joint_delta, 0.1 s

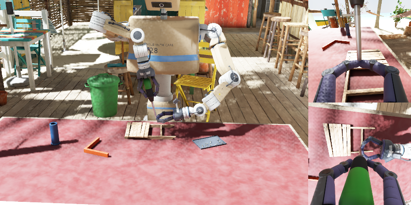R joints 112 11 -109 106 -57 14 98, 349 -54 233, 0 20 -98, 0 98 20, 28, tips 0 -23 146, 0 22 146. L joints 33 23 -60 73 -41 24 109, 350 -24 97, 1 -97 -25, -100 -1 0, 0, tips 0 6 130, 0 -7 131. Torso joints 541. Base. Camera 1936 49 828, -93 -5 -37, -5 100 0

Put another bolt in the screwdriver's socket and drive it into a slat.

R500500501501499499501485t500527489i500459476 L500501501503500497502500t500498499i500505497 B500500500
